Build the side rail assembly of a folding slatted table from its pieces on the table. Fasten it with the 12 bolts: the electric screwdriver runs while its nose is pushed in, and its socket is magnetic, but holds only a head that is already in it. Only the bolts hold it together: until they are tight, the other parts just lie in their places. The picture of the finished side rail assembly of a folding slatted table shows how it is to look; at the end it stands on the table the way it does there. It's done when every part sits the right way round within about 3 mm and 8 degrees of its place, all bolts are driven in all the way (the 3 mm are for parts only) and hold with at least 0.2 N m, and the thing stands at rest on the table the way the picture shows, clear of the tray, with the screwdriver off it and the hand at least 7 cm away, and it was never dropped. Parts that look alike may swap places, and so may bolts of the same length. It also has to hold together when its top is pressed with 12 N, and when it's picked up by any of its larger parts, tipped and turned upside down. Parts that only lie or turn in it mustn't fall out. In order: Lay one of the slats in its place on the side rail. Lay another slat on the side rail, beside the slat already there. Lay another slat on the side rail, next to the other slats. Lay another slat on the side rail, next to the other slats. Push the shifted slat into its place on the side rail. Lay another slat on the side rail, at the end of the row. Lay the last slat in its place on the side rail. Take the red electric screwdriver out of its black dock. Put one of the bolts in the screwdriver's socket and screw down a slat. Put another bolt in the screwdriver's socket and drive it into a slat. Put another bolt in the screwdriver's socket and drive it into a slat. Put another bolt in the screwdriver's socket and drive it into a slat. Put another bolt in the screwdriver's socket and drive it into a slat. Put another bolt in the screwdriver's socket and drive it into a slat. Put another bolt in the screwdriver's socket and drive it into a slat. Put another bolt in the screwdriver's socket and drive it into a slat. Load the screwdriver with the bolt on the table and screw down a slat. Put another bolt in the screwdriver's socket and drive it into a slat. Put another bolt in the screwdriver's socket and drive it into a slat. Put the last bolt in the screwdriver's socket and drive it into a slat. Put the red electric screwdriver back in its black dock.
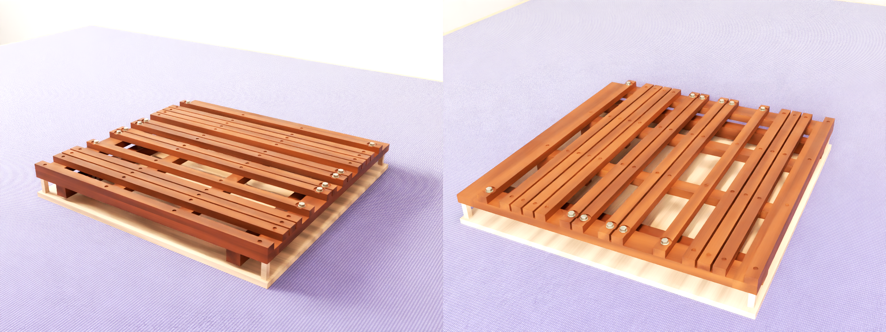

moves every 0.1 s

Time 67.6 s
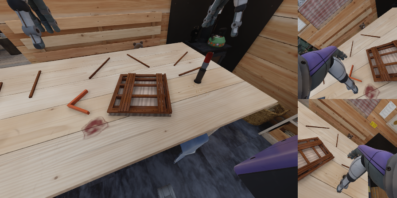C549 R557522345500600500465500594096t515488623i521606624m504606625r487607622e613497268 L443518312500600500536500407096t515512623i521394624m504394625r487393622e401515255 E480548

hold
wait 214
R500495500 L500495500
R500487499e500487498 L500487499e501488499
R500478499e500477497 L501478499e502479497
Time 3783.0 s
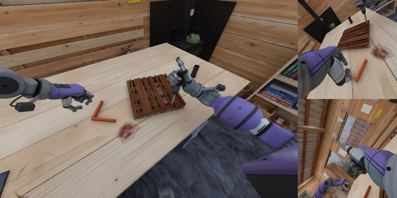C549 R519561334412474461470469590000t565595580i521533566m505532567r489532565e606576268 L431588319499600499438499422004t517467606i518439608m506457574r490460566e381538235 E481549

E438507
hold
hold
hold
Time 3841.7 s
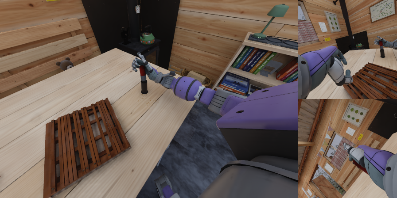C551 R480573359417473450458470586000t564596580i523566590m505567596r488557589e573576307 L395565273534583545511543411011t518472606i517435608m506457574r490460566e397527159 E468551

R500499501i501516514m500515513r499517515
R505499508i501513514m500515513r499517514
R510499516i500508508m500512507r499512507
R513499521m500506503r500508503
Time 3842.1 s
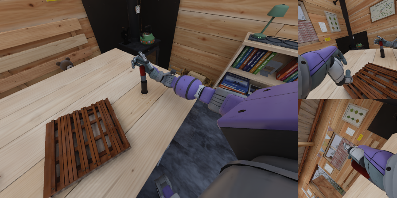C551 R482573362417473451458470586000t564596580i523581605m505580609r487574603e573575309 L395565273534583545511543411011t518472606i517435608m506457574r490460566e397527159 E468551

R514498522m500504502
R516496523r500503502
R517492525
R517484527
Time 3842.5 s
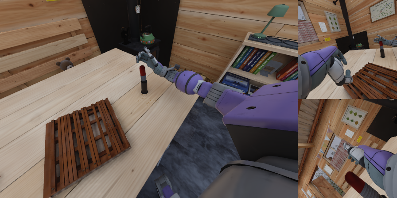C551 R489571372417473450458470586000t564596580i523581605m505584611r487579606e569572313 L395565273534583545511543411011t518472606i517435608m506457574r490460566e397527159 E468551

R516477529
R513477523
R509481516
R505490507
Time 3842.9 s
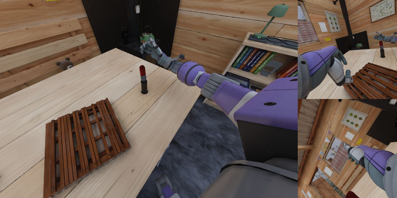C551 R494562382417474450458470586000t564596580i523581605m505584611r487578606e565566318 L395565273534583545511543411011t518472606i517435608m506457574r490460566e397527159 E468551

hold
hold
hold
hold
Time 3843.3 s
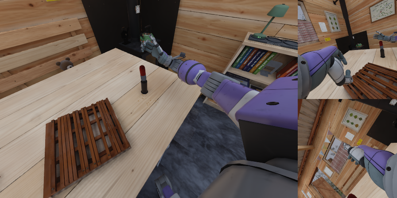C551 R495562382417473450458470586000t564596580i523581605m505584611r487578606e565566318 L395565273534583545511543411011t518472606i517435608m506457574r490460566e397527159 E468551

hold
hold
hold
hold
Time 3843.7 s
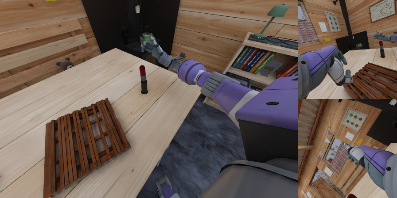C551 R495562382417473451458470586000t564596580i523581605m505584611r487578606e565566318 L395565273534583545511543411011t518472606i517435608m506457574r490460566e397527159 E468551

done
